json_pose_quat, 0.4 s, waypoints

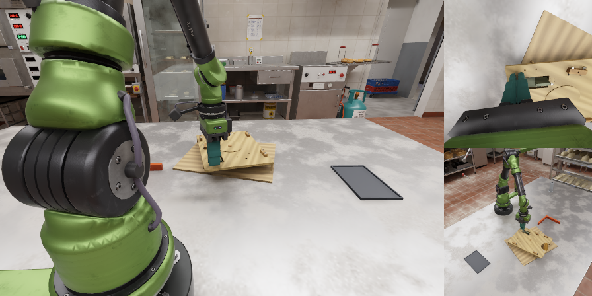R 314 -113 49, 0 0 -100, 97 26 0, 5. Camera -174 -122 314, 90 -2 -43, -3 -100 -1
{"arm": {"position": [0.314, -0.113, 0.049], "rotation": [0.002, 0.608, 0.794, -0.001], "gripper": 0.005}}

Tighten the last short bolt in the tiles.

{"arm": {"position": [0.313, -0.114, 0.049], "rotation": [0.001, 0.624, 0.782, -0.001]}}
